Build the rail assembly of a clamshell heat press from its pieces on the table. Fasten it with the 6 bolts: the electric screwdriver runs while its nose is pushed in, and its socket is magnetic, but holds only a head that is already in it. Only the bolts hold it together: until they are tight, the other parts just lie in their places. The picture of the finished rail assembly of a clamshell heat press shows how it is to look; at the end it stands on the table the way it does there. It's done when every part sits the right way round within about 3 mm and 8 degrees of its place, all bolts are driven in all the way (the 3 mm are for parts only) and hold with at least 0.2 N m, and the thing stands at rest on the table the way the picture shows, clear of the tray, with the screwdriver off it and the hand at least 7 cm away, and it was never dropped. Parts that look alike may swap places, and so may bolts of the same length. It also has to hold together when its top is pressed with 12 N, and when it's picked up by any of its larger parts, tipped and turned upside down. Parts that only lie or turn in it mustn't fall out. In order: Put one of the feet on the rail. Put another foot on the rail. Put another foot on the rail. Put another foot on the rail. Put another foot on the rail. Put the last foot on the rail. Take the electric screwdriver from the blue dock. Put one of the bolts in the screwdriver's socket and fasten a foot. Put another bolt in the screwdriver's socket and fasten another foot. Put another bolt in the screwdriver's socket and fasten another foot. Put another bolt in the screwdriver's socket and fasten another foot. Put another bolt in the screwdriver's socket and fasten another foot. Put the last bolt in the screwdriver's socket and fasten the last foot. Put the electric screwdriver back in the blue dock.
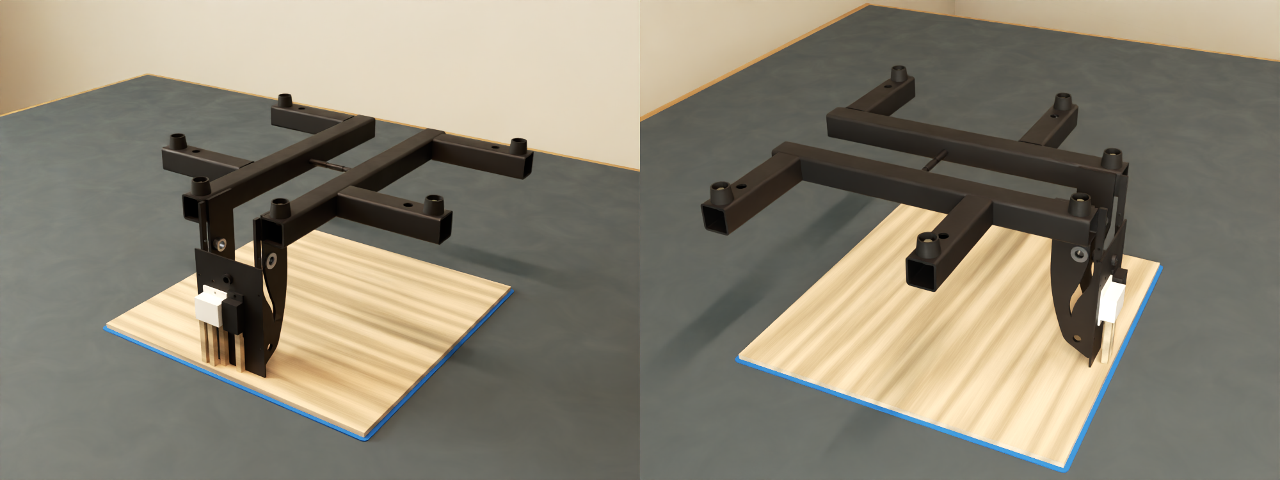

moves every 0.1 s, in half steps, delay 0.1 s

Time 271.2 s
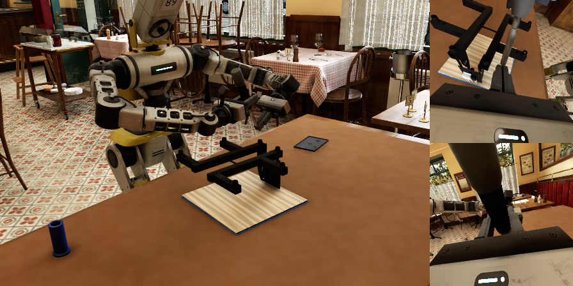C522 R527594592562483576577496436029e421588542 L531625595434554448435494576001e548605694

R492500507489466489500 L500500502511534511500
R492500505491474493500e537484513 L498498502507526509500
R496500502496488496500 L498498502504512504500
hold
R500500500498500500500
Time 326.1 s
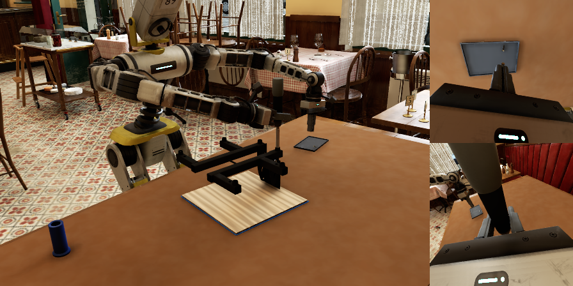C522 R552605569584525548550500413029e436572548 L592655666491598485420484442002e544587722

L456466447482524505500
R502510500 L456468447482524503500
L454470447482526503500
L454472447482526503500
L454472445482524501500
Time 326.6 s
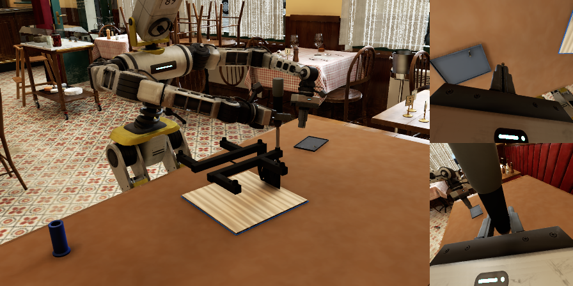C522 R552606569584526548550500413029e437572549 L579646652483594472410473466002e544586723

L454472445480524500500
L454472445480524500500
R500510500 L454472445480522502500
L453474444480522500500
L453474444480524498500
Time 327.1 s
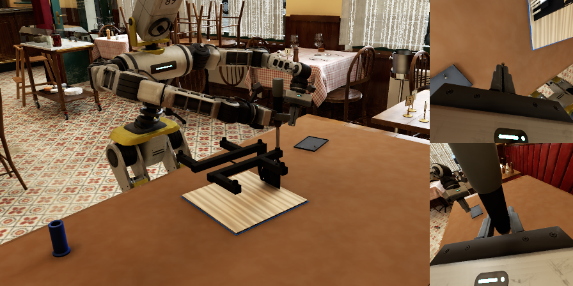C522 R552606569584525548550500413029e436572548 L566638636476588459405470492002e545587722

L454474445478522498500
L454474445478522498500e505500490
L452476446478522496500
L454474445478520496500
R500510500 L454476447478520496500
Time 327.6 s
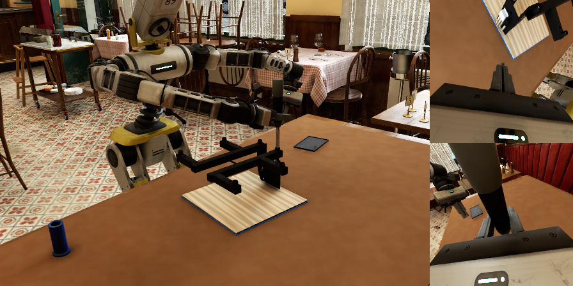C522 R552606569584525548550500413029e436572548 L553631621469579447405475518002e546588718

L452476448478520496500
L452476446477520494500
L454476445477518494500
R502510500 L454476445475518494500
L454478445475518492500
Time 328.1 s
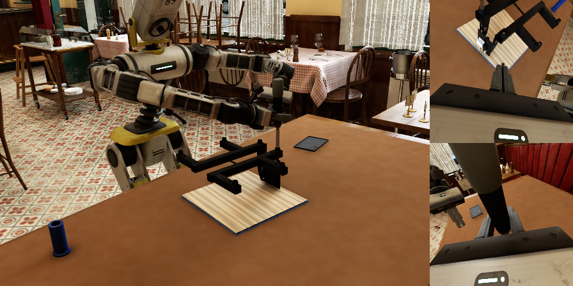C522 R552606569584526548550500413029e437573548 L538623605462567437410489542002e548592711

L454478447477516492500
L458478451477514492500
L462480457479512494500
R500510500 L469484462484510495500
L473488468486508495500
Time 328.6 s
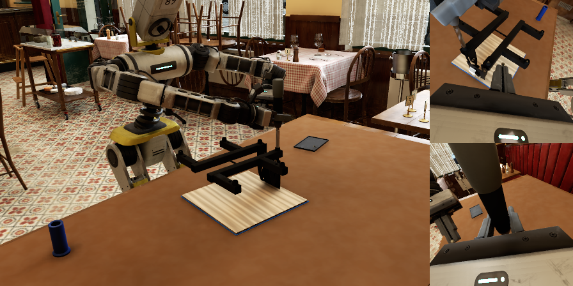C522 R552606569584526548550500413029e437573549 L528618594458558430415503553002e549597703

L480490476488506495500
L485492483492506497500
L491494489496504498500
hold
R502510500
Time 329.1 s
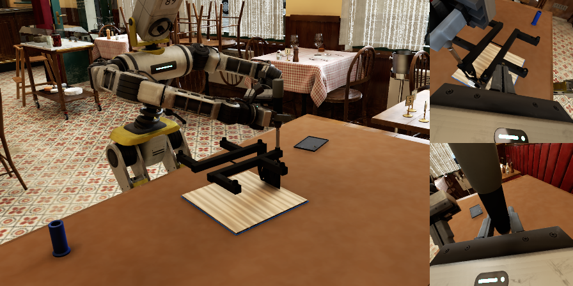C522 R552607569583526549551500414029e437573549 L524616589457554428418509556002e549598700

hold
R500506500
R500500500
R500498500 L500502500
hold
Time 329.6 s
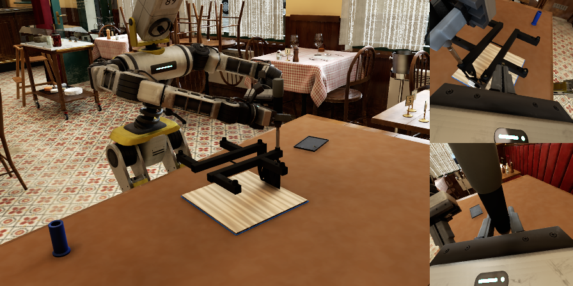C522 R552606569584526548550500413029e436572548 L524616589457555428418509556002e549598700

hold
hold
hold
hold
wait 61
R500490500
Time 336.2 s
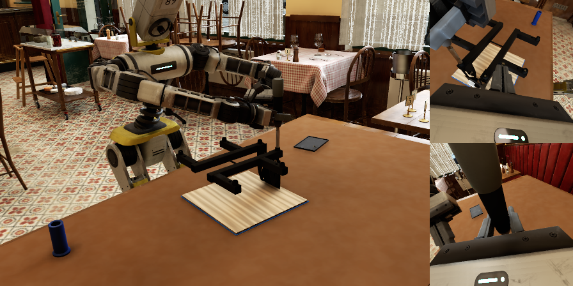C522 R552606569584526548550500413029e436572548 L524616589457555428418509556002e549598700

R500468500
R482442503506498494500
R447428512515498485500e439488469
R421432518520498478500
R410440523522496476500
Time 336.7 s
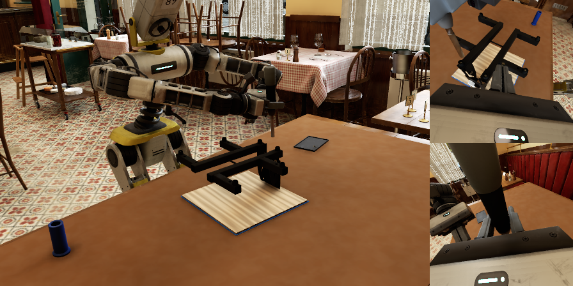C522 R542592571585513551551503414029e424570543 L524616589457554428418509556002e549598700

R410452525522494476500
R416462523520494478500
R427474520517496483500 L496502494
R441482519513496485500e448536496 L489504485
R459494517511496489500 L486506479500498502500
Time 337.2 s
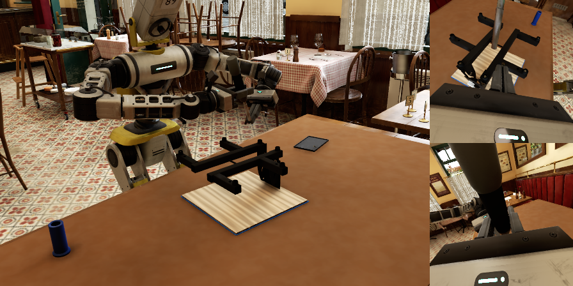C522 R520583577583488554555507417029e403583538 L523617588457555428418509556002e549599698

R479508514508498493500 L486506481
R493512511504498496500 L493504489
L498500496
hold
hold
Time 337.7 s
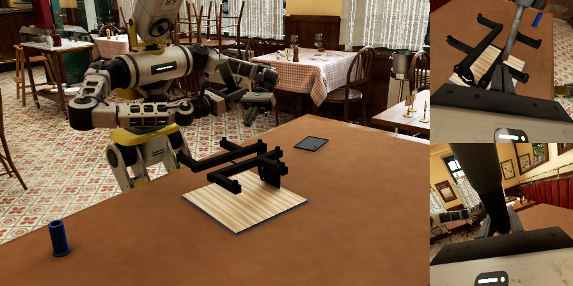C522 R518585579582483554556509418029e401588538 L521618585457554428417508555002e549600696

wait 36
L498496498
L496490496
L496488496
L498492498
L500496500
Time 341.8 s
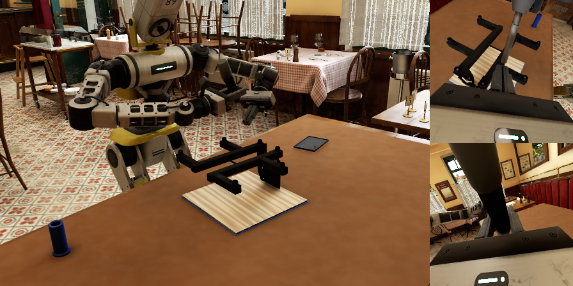C522 R518585579582483554556509418029e401588538 L521616584457554428417508555002e549599695

L500496502
hold
L498498500
L498500498500500502500
L500500496
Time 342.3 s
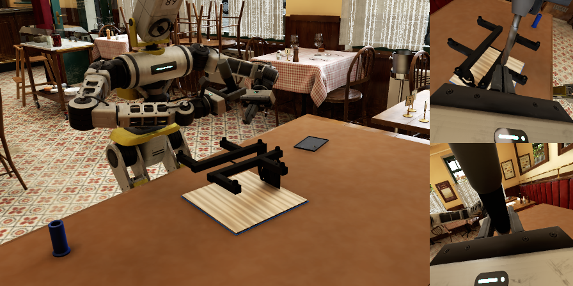C522 R518584579582483554556509418029e401587538 L521615584457554428417507555002e549599695

L502498498500500500500
hold
R498500502500496500500 L500496502502506502500
R498500504496490498500 L498496500507518508500
R498502504494484496500 L500496498509530511500
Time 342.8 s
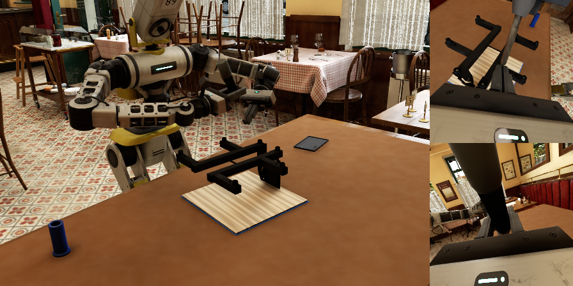C522 R517584579580482557559506419029e402587538 L521615584451555433421504561002e549599692

R496502504494482496500 L498496498509534511500
R494502504494478496500 L498496500509534511500
R494500506491472493500 L498494500509534511500
R494502506489468491500 L500496500511534511500
R492502507487466491500e547484506 L498496500511534513500
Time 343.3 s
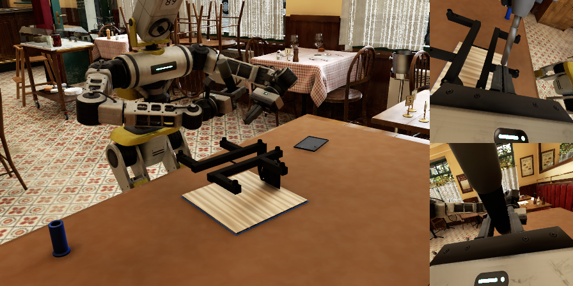C522 R516585581560482578578495438029e410584539 L521615584425554462448487585001e548600676

R492502507487466491500 L498498500509526509500
R492502507489466491500 L500498500504512504500
R494502504491474491500
R496502504494486496500
R498500502498496500500
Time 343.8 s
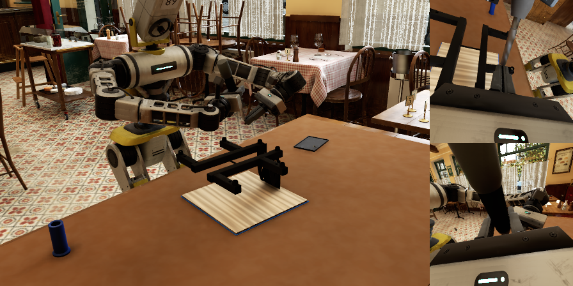C522 R514585582540485590589485458029e421582542 L520615584420553471456483588001e547599669

hold
hold
hold
hold
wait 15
R502500500502506502500 L500498500498494498500
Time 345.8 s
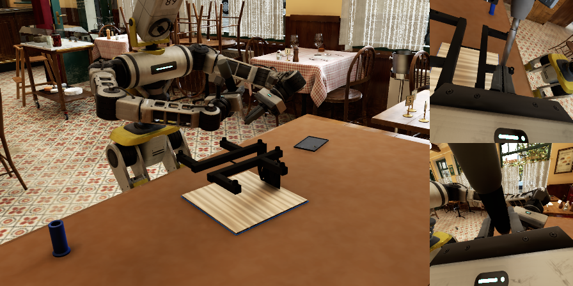C522 R514585582541485590589485457029e421582542 L520615584421553470456483588001e547599670

R506500498507520508500e467496491 L500500500494480494500
R508498497509530511500 L500498500489470491500
R508498497509534511500 L500498500487466489500
R506498496509528509500 L500500500489472493500
R502498498504514506500
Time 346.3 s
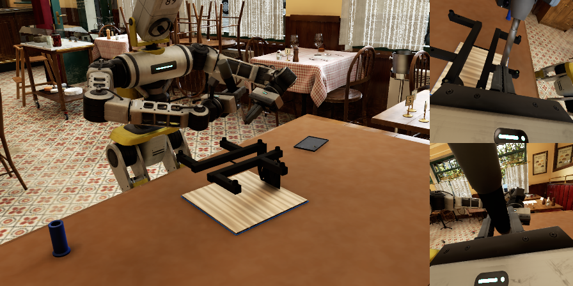C522 R516585581562483576577496436029e410583539 L520615584435555448435495576002e549600683

L500498500
hold
hold
hold
R500500500
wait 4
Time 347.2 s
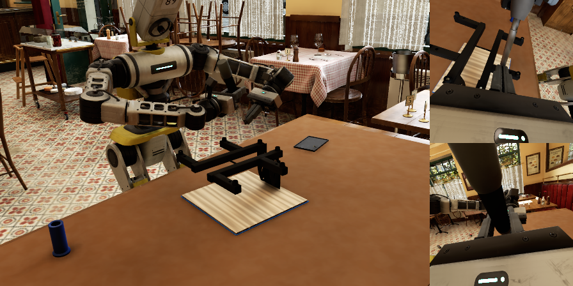C522 R516585581564483575576497435029e410583539 L520615584435555447434495575002e549600683

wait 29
L500500500500500500514
L500500500500500500508
hold
hold
R500494498 L504502506502498500500
R499482492498504502500 L519504517508494503500
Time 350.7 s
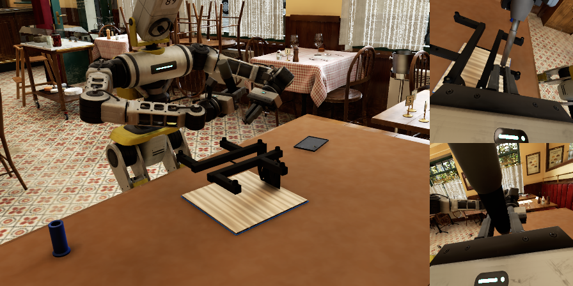C522 R516585580564483575576497435029e410583539 L521615585435555447434494575010e549600684

R504476480496508504500 L532506528519486509500
R521484462495514508500 L537508533533476513500
R538496445493518513500 L539512537544468519500
R547504440493520515500e520470502 L541516537546462520500
R551508438493522515500 L539516537546460520505
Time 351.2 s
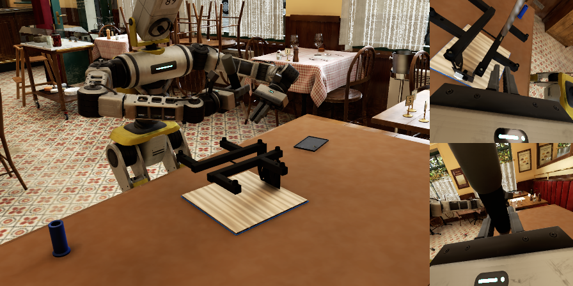C522 R522582571573491568568499427029e411577539 L530617593439562450422467554010e551595691

R551512438491524515500 L539516537544460521500
R551518436491524517500 L541518537544460519497
R553518438491524515500 L539518539544460519500
R553520440491524515500e541478513 L537518537541458517500
R552522442491524515500 L539520537541456517500
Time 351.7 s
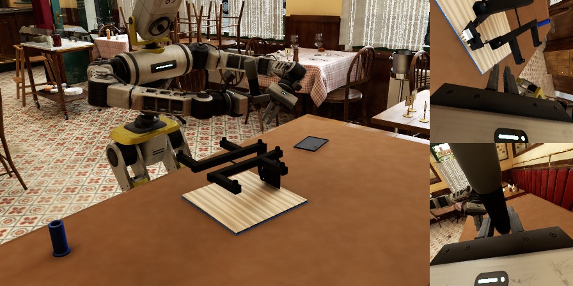C522 R537586553586508551551502414029e421571541 L541622603445571455420440502012e551591697

R548524444493522515500 L539518537541454515500
R544526448493520513500 L537518537539454515500
R538526453493520511500 L539520535537452515500
R531528461495518510500 L539520535537452513500
R522530472495514508500 L537518537537452513500e499482514
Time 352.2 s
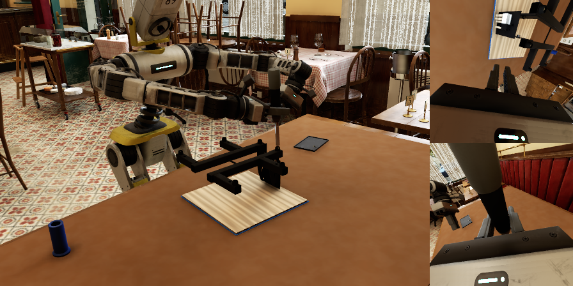C522 R549594539592521532533501405029e432570546 L552627613453579461441439446012e551588702

R513530483496510506500 L537520537537450511500
R507528491498506504500 L539520535535448511500
R502524498 L537522535533448511500
R500514500 L537522537533448509500
L537522537533448507500
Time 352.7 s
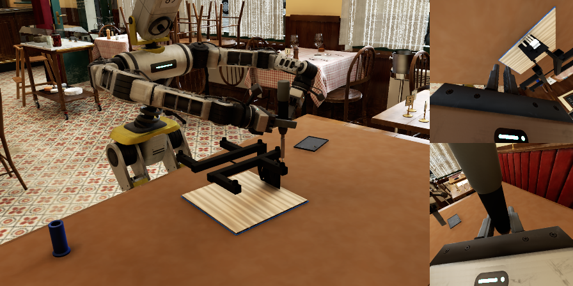C522 R552601536593526526527500404029e434573547 L562633623461587468484460410012e551585705

L537522535531446508500
L537522535529444506500
L537522535529444506500
L537524535527444506500
L537524535526444504500
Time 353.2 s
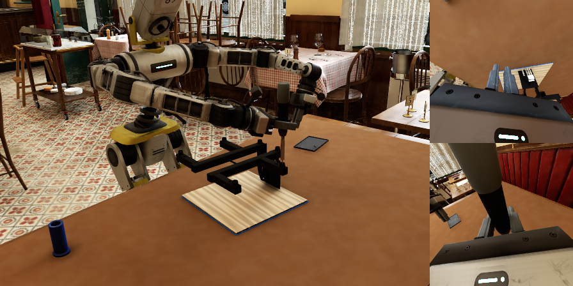C522 R552602536593526526527500404029e434573547 L572639633470592476536487408012e550584707

L537526537526444502500
L539524537524442502500
L539526535522440500500
L537528535522442500500
L535526535520442498500
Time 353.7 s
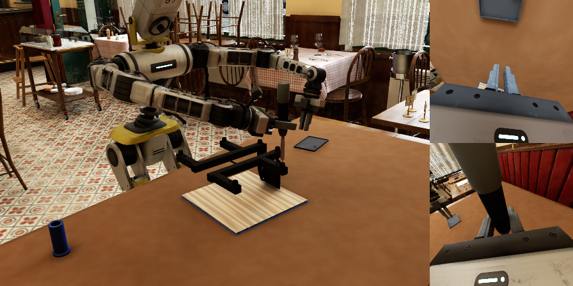C522 R552602536593526526527500404029e434573547 L584647644480597485583508445012e550585708

L535526533518440497500
L535530533518440497500
L533532532518440497500
L532532530516440495500
L532534530513438493500
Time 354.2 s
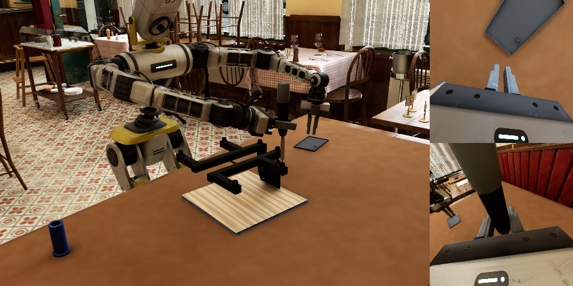C522 R552602536593526526527500404029e434573547 L593655652489599492599510495012e550586708

L528538530511438493500e502502494
L524540526511440493500
L520542519509444491500
L513542513508454493500
L506532506504476496500
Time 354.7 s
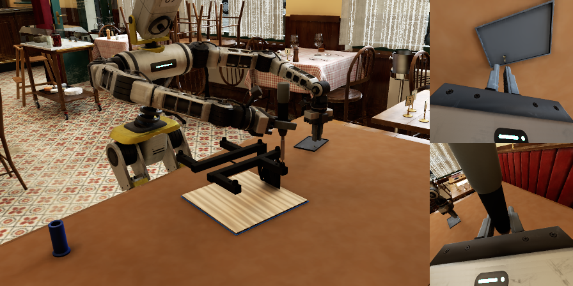C522 R552602536593526526527500404029e434573547 L600667659499600500585501553012e550589705

L500522502
L498510500
hold
hold
hold
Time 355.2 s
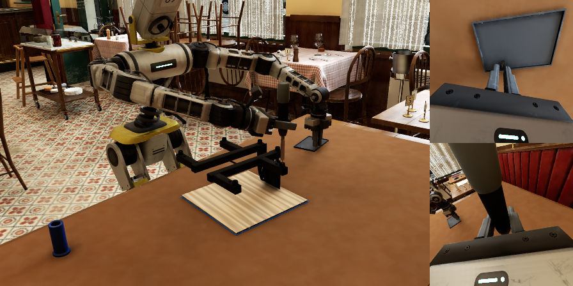C522 R552602536593526526527500404029e434572547 L600670659500600501584500555012e550590704

hold
hold
hold
hold
hold
hold
hold
L500500500
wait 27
R500500500 L498500502
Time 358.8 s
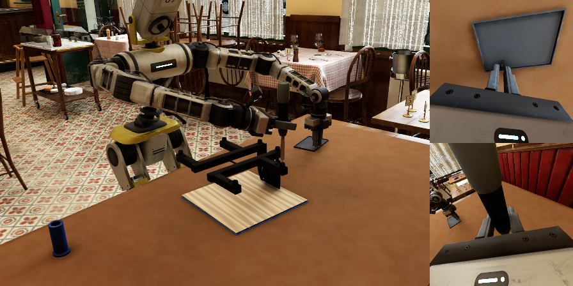C522 R552602536593526526527500404029e434572547 L600670659500600501584500555012e550590704

R500504500 L494498506
R500504502 L493498511
R498504502 L493500511
L495500510
R500504498 L495500508500502500500
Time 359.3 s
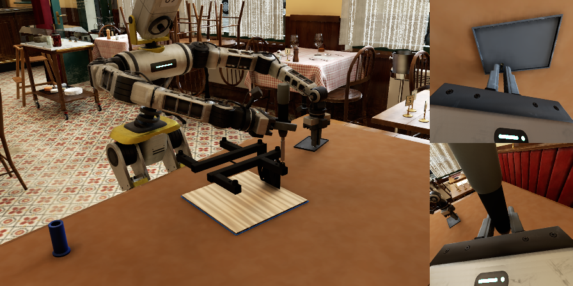C522 R552603536593526526527500404029e434573547 L599670661500600501584500555012e549589707

L494504506
R500504500 L498510502
L500512500
L500510500
hold
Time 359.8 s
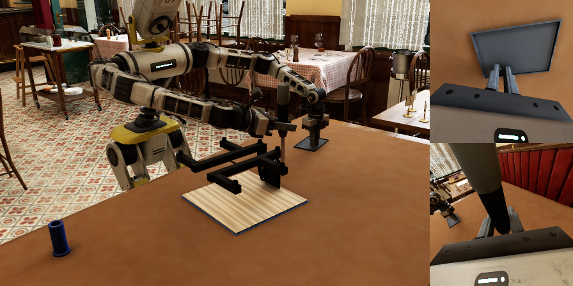C522 R552603536593526526527500404029e435573547 L598672662500600501584500554012e549590708

hold
L500500498
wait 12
L500500500500500500488
R500502500
R500498500
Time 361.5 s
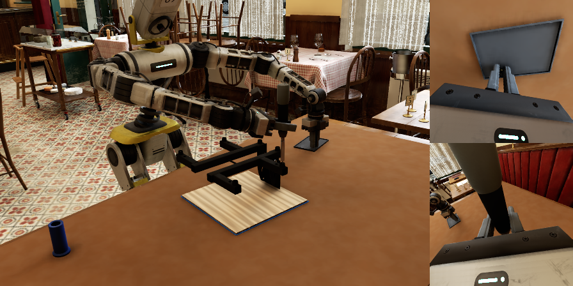C522 R552603536593526526527500404029e435573547 L598672662500600501584500554006e549590708

R500496500
hold
R500498500
R500500500
R500502500 L498500502
L496500504
R500504500 L494500506
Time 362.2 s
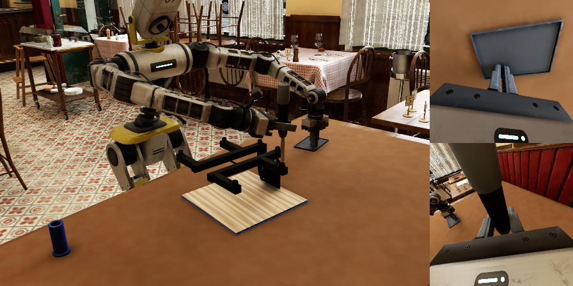C522 R552603536593526526527500404029e435573547 L597672663500600501584500554006e549590708

L494498506
L494500506
L496502506
L494502506
L494502506500500500514
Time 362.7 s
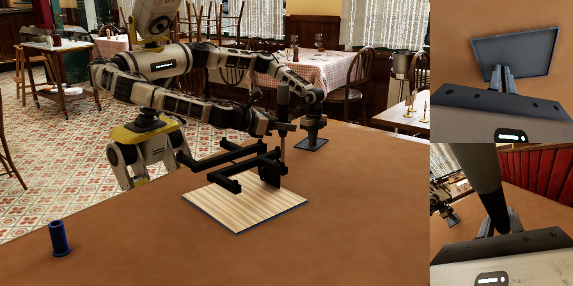C522 R552603536593526526527500404029e435573547 L596672664500600501584500554006e548589711

L496502504500500500506
hold
hold
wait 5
L504494496
L507488489
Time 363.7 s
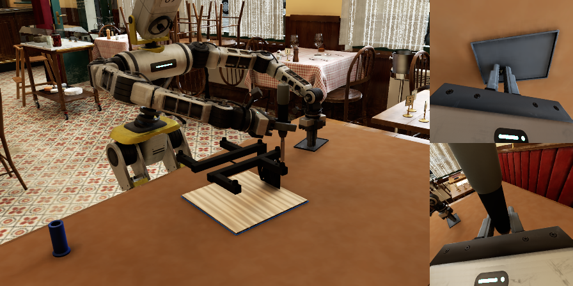C522 R552603536593526526527500404029e435573547 L595672665500600501584500554012e548589711

L507488487
L505494492
L506496494
L505498492
hold
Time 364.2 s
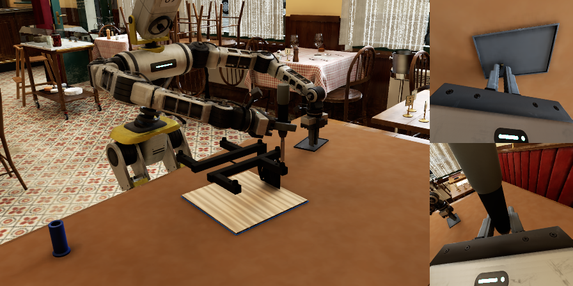C522 R552603536593526526527500404029e435573547 L597670662500600501584500554012e549589709

hold
hold
hold
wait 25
R500502500 L502500498500506500503
R500498500 L502500498500520500500
